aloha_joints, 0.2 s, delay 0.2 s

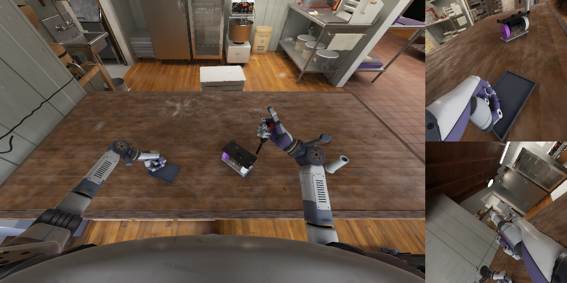R joints 0 16 9 108 112 -59 15, 477 -154 326, -10 98 19, 99 7 16, 0, tips 68 94 80, 21 40 74, 5 33 60, -12 30 57, -27 39 69. L joints 18 39 -22 74 85 -72 -49, 479 285 4, -29 -21 -93, -62 79 2, 0, tips 18 -41 105, 19 -53 107, 7 -45 63, -10 -43 57, -22 -42 52. Torso joints 753. Base. Head 0 52. Camera 125 0 697, 61 0 -79, 0 -100 0
[0.311, 0.688, -0.379, 1.288, 1.480, -1.259, -0.850, 0.00, 0.018, -0.041, 0.105, 0.019, -0.053, 0.107, 0.007, -0.045, 0.063, -0.010, -0.043, 0.057, -0.022, -0.042, 0.052, 0.001, 0.278, 0.165, 1.888, 1.948, -1.032, 0.254, 0.00, 0.068, 0.094, 0.080, 0.021, 0.040, 0.074, 0.005, 0.033, 0.060, -0.012, 0.030, 0.057, -0.027, 0.039, 0.069, 0.753, 0.000, 0.000, 0.000, -0.001, 0.909]

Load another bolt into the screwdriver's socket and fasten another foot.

[0.311, 0.691, -0.377, 1.294, 1.482, -1.261, -0.844, 0.00, 0.020, -0.055, 0.095, 0.023, -0.039, 0.098, 0.007, -0.045, 0.063, -0.010, -0.043, 0.056, -0.022, -0.042, 0.051, 0.000, 0.280, 0.164, 1.891, 1.946, -1.032, 0.254, 0.00, 0.065, 0.096, 0.080, 0.021, 0.040, 0.071, 0.005, 0.035, 0.057, -0.012, 0.031, 0.054, -0.027, 0.040, 0.068, 0.753, 0.000, 0.000, 0.000, -0.002, 0.908]
